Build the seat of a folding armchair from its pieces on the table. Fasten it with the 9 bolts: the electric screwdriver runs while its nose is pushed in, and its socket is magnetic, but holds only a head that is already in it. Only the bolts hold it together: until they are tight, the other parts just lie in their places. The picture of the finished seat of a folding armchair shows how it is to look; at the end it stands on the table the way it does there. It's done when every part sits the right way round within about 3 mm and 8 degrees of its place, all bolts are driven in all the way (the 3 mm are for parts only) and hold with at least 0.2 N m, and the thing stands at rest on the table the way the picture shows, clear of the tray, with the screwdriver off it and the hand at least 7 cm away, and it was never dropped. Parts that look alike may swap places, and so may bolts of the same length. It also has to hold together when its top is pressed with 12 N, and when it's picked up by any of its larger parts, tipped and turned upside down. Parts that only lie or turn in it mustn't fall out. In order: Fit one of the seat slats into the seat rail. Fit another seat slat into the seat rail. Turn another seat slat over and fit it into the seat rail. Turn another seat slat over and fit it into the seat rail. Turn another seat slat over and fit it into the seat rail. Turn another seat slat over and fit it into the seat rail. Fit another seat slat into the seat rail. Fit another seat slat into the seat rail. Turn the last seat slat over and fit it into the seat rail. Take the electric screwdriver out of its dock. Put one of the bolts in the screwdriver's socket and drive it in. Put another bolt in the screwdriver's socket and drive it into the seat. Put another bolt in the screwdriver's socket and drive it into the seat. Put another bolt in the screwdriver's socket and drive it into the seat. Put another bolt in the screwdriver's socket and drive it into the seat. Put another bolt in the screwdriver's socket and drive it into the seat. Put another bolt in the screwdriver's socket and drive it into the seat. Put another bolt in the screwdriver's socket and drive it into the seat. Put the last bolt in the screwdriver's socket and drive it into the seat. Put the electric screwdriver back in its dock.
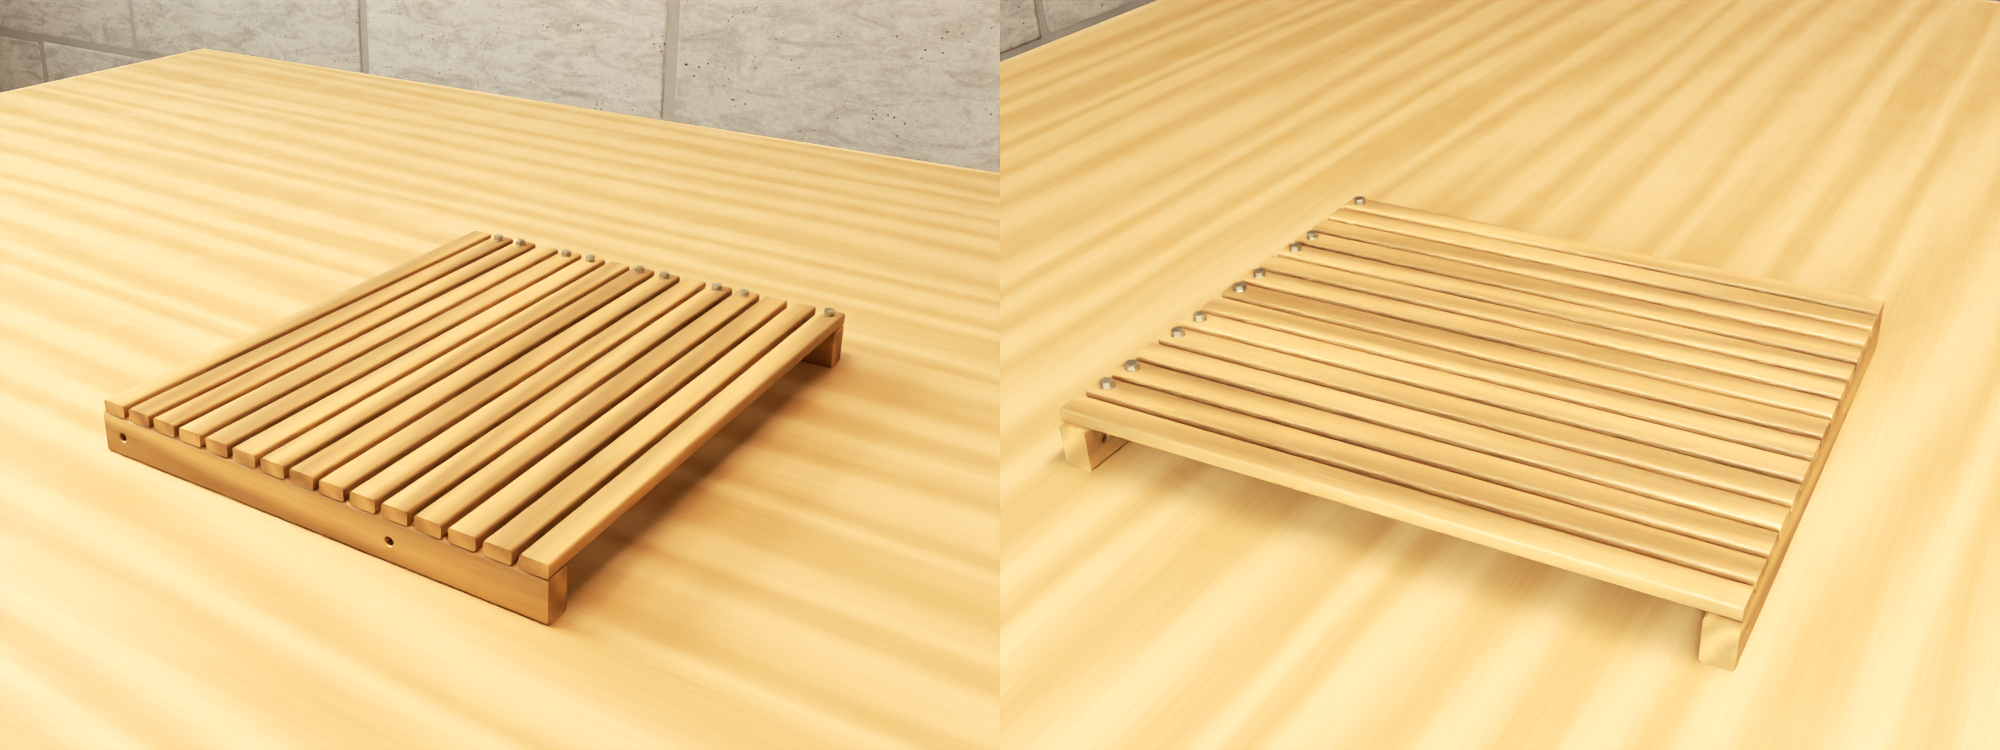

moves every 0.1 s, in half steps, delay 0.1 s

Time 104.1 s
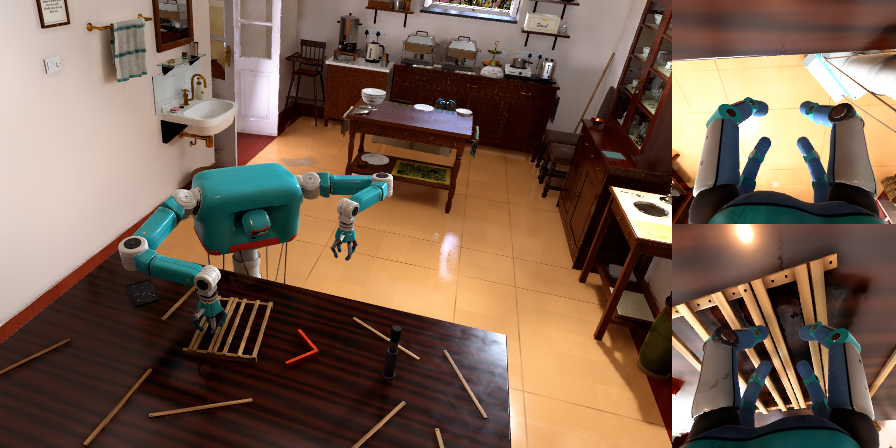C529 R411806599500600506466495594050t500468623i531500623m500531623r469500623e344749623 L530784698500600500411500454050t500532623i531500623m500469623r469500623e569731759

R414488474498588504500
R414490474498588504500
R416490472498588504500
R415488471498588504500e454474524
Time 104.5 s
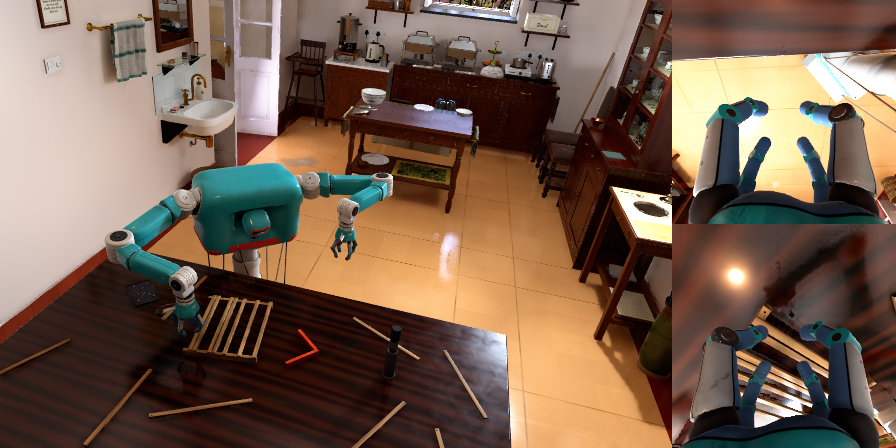C529 R393804593501600505530495595050t500468623i532500623m500532623r469500623e331746628 L530784698500600500411500454050t500532623i531500623m500469623r469500623e569731759

R415486471497588503500
R417486474497586503500
R419490475498586504500
R419492475498588504500
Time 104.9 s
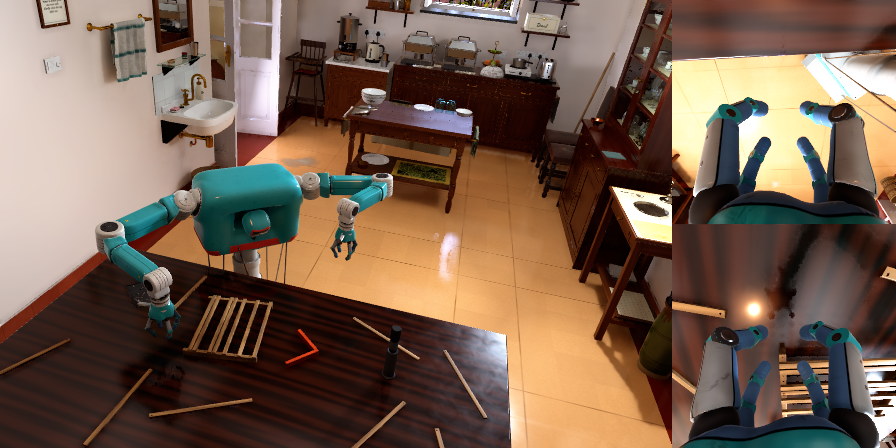C529 R375802586501600503582497557050t500468623i532500623m500532623r469500623e321741634 L530784698500600500411500454050t500532623i531500623m500469623r469500623e569731759

R419492475497588503500
R416490475499588501500
R413488475499588501500
R415486471499588501500
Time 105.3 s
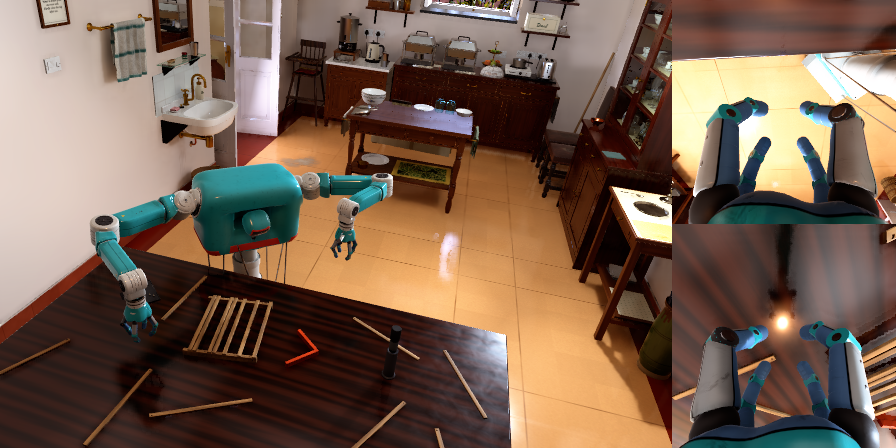C529 R357801580501600502600499494050t500468623i532500623m500532623r469500623e316738638 L530784698500600500411500454050t500532623i531500623m500469623r469500623e569731759

R416488469499588501500
R415490471499588501500e494490505
R416492472499584501500
R422494472499582501500
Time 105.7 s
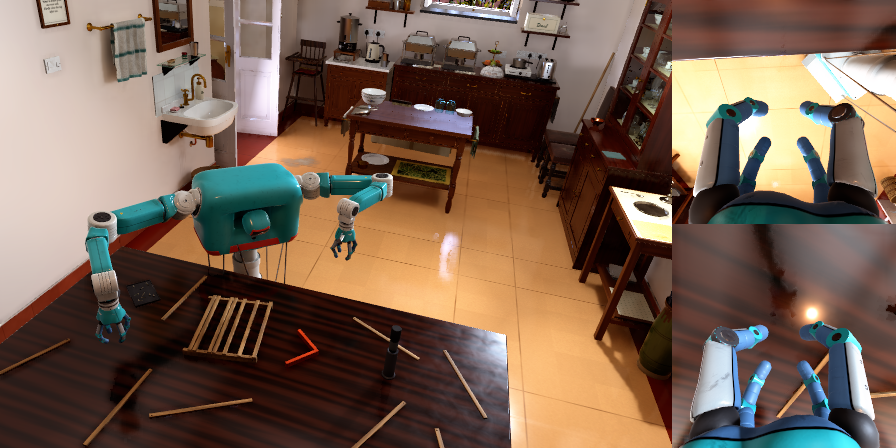C529 R338799573501600501574500433050t500468623i532500623m500532623r469500623e313736641 L530784698500600500411500454050t500532623i531500623m500469623r469500623e569731759

R436496478499568501500
R454492483499550501500
R473492492499528501500
R490494498499510501500
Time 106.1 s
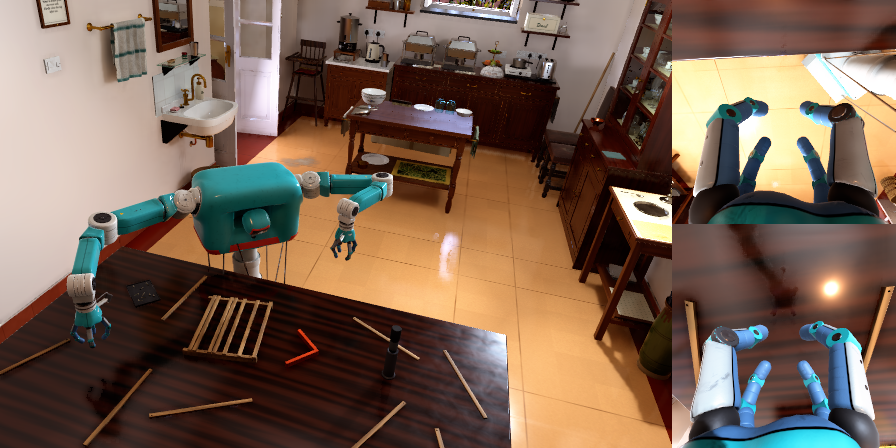C529 R324799568501600500532500405050t500468623i532500623m500532623r469500623e314737640 L530784698500600500411500454050t500532623i531500623m500469623r469500623e569730759

hold
R500498503500500500500
hold
R500496500
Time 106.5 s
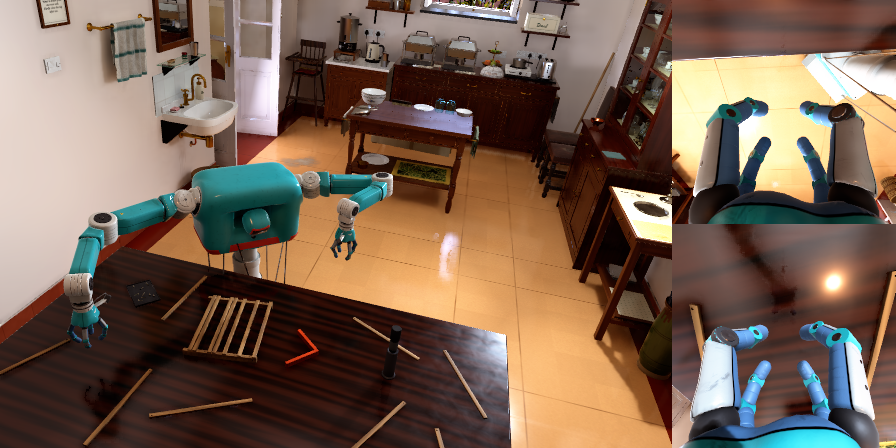C529 R323798567501600500527500404050t500468623i532500623m500532623r469500623e314737640 L530784698500600500411500454050t500532623i531500623m500469623r469500623e569730759

hold
B501500503
R513496493500498500500 L503496511500498500500 B505500515
R542498477500492500500 L509496527500494500500 B511500534
